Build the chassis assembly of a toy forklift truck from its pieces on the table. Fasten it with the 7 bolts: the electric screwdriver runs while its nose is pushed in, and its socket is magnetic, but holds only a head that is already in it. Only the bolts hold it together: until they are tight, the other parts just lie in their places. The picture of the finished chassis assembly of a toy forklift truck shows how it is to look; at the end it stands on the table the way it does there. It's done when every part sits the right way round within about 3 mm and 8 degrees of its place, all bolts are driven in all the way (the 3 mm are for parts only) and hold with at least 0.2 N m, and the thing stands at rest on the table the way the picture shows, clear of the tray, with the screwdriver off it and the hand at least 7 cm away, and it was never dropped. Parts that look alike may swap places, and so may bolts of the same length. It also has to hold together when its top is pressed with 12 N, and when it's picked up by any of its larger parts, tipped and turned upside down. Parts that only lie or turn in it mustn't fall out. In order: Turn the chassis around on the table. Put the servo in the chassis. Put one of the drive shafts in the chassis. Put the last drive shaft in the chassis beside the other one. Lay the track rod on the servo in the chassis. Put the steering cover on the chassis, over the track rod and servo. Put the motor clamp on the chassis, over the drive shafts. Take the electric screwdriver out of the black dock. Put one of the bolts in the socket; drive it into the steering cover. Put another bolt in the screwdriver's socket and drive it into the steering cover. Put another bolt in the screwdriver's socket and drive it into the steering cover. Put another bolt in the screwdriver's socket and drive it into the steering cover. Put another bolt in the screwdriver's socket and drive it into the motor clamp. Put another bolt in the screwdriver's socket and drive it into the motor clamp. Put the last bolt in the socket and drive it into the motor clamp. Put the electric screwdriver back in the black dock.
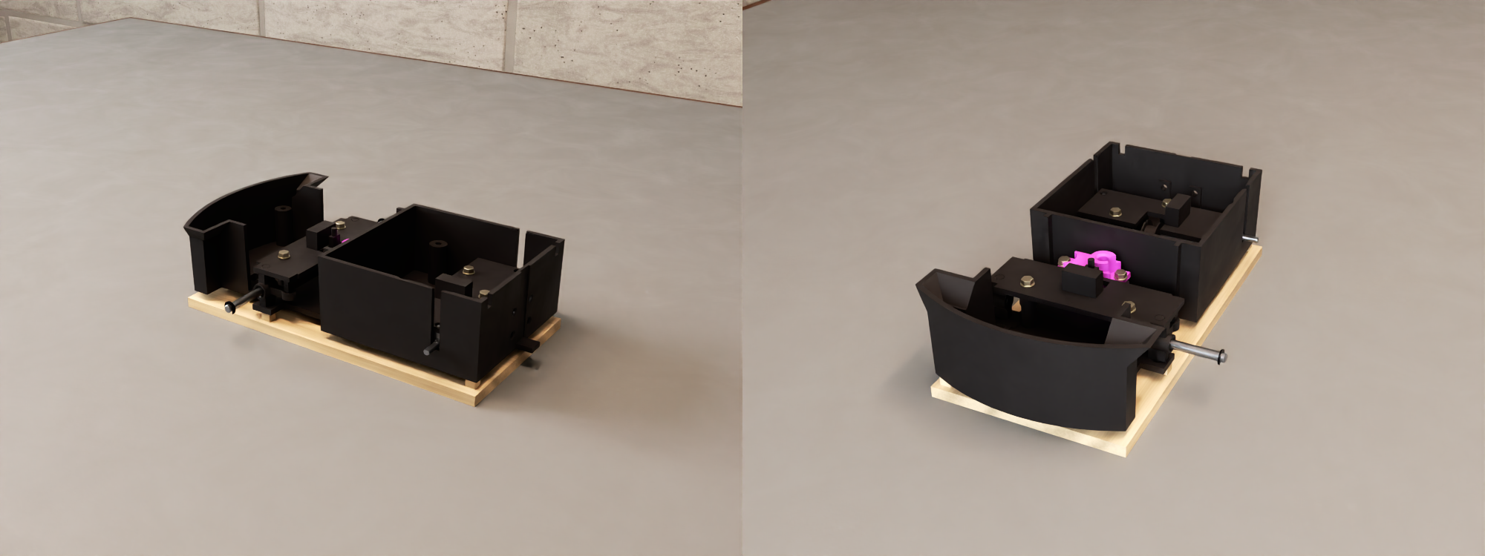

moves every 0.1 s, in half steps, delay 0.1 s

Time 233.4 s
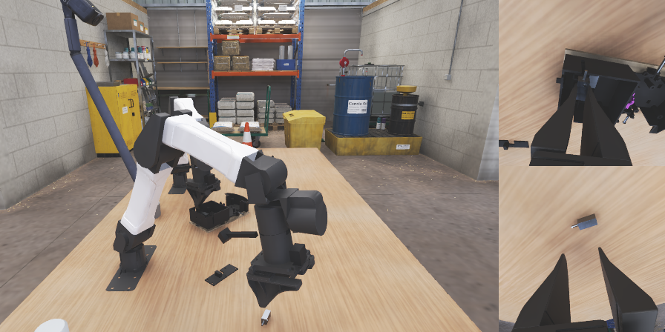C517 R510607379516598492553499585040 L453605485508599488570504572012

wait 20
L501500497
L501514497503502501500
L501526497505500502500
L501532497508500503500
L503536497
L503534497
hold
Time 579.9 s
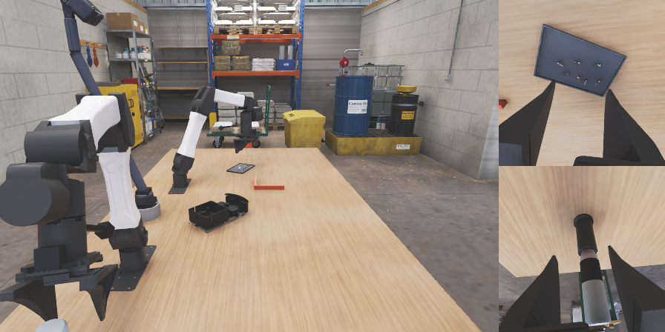C517 R441586343509593463599497516062 L484598647509599505531493595062

R512504486506500499500
R519504472508500499500
R526504463
R528504453
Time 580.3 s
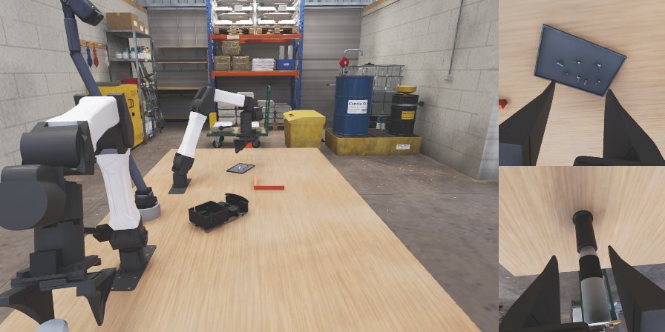C517 R442586340509593464599497516062 L484598647509599505531493595062

R530506453507500497500
R528508458
R521510463
R519510468507500497500
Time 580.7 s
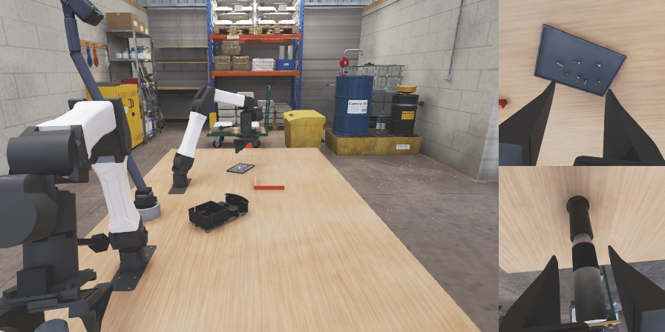C517 R445585332509593464599497516062 L484598647509599505531493595062

R520508474
R516506482
R516506491
hold
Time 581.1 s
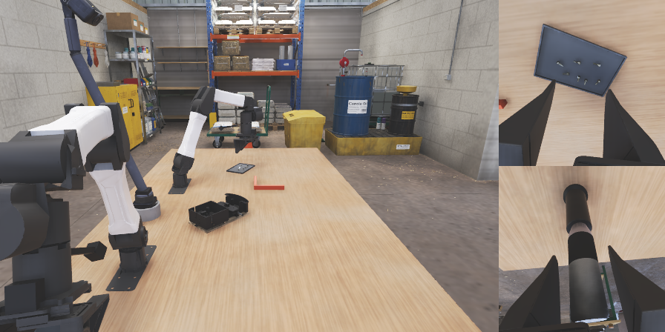C517 R446585327509593463599497517062 L484598647509599505531493595062

hold
hold
hold
hold
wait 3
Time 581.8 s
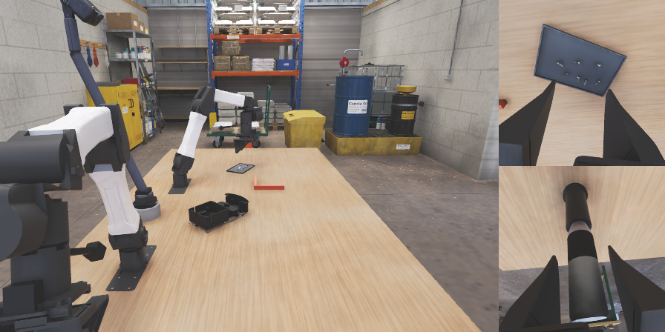C517 R446585326509593464599497517062 L484598648509599505531493595062

R512508503
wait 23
R512508503505500496460
R507504501504500498460
R502498499500500500460
R502498499499500498490
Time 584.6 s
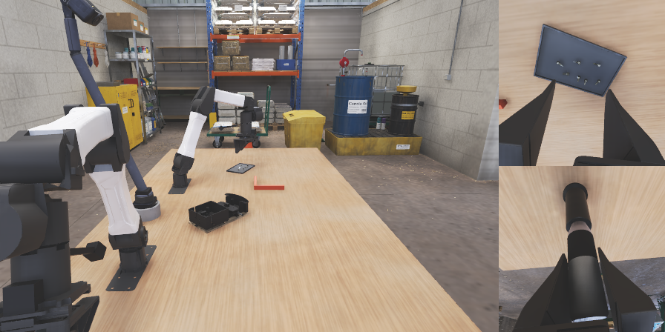C517 R446585326509593464599497516036 L484598648509599505531493595062

R502498499499500498490
R502498499499500498490
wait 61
R502496499 L496506500499498503500
R500488500498498496500 L502506499503478497500
R499476498499496494500 L509508496507456491496
R501460497497494493500 L510516487508438488500
R502440495494494492500 L510524483505428487496
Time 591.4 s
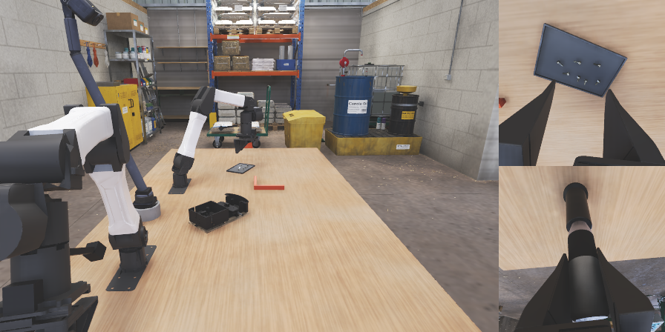C517 R445585326509593464599497516036 L484598647510599505526493596058

R503404497483494490500 L510524483505426487500
R503378497469496487500 L513520486507428486496
R501376497460496487500 L519518488508428483500
R497374503453496487500 L521518489508428483496
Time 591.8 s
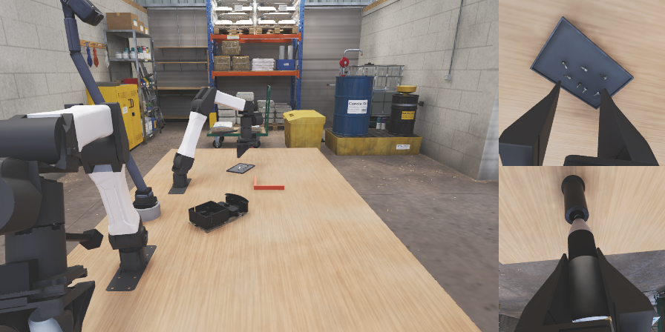C517 R446578326511592461598496517036 L484604644510599506496495600050

R496360517446496486500 L520520485506428484500
R501358528443494487500 L519520483505430487496
R514368533445490493500 L512518482504440490500
R534382533449482498500 L508512483505452491496
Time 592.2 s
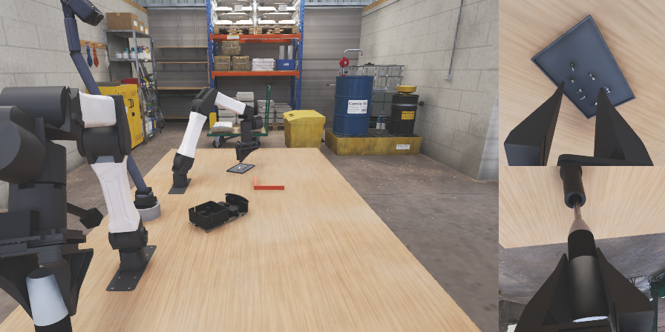C517 R445567330513586450598496518036 L485610641511599508466497594042

R566400526454472500500 L507504491
R594418521460462502500 L507494497508478492496
R613432520462456503500 L509486505
R618438522464454502500 L509482507510492493496
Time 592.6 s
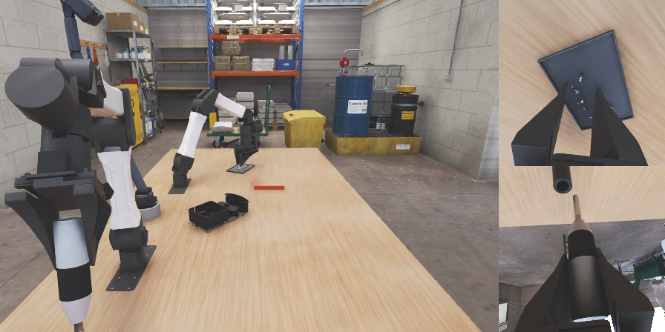C517 R451557338519579442596498529036 L485614638510599507450499586034

R616440529463454500500
R614436534462456499500 L505484507509498496496
R610432540459456496500
R608430545460456493500 L505484507509498496496
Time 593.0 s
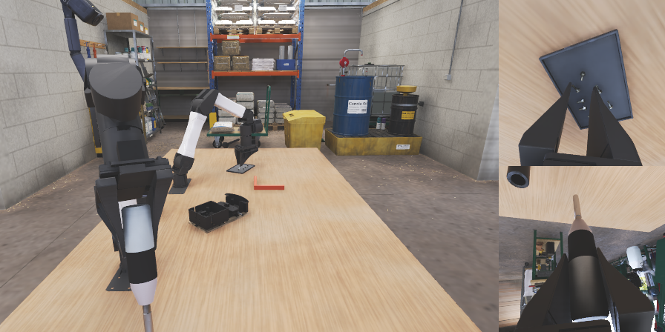C517 R469556344530578445586503551036 L485614638511599508448499585026

R606430551459456491500
R604430556461456490500 L505484507509498496496
R602432561460456489500
R600432566461456486500 L505484507509498496496
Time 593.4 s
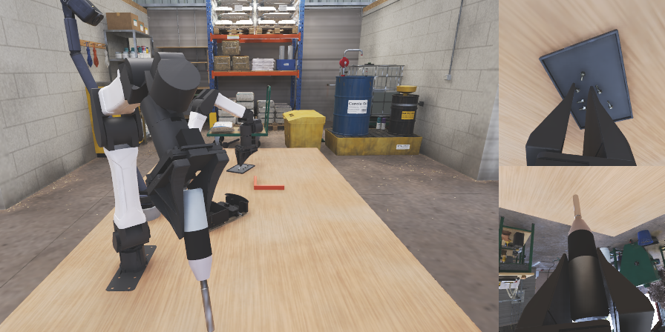C517 R485555355542575449572507569036 L485614638511599508448499585018

R596434572463456485500
R592432578463458483500 L505484507509498496496
R587430583464458481500
R582430587465458478500
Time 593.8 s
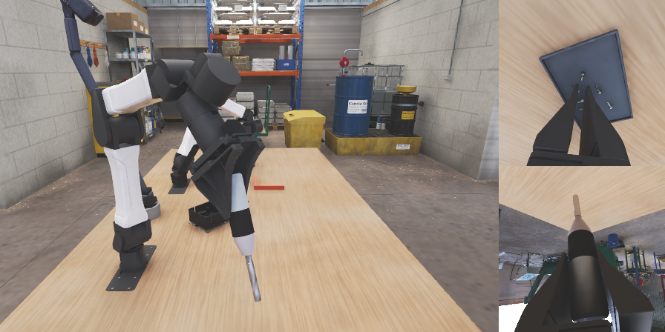C517 R499554368552573456553513584036 L485614638511599508447499585010

R578430591466458475500
R575428594467458473500
R573428600467456473500
R569426606468456470500
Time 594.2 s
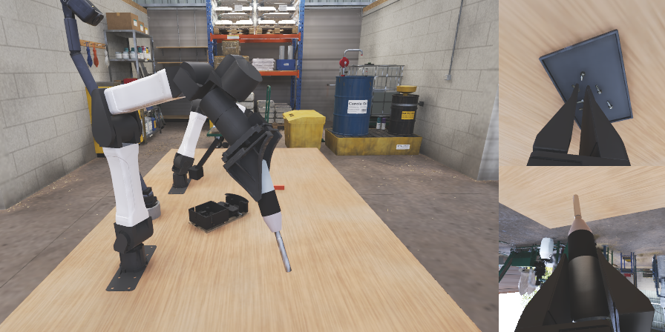C517 R510554385562571465532518593036 L485614638511599508447499585010

R561428609470458469500
R551428611473458468500
R541430613474458465500
R535430613476458464500
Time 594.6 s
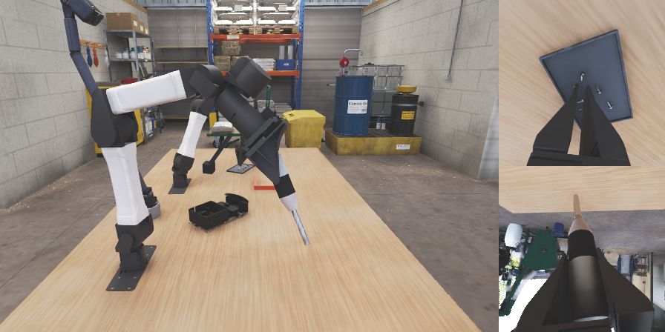C517 R517554404570568477509524597036 L485614638511599508447499585010

R531428615478460464500
R528426616479460461500
R524424618483460459500
R517426621485460459500
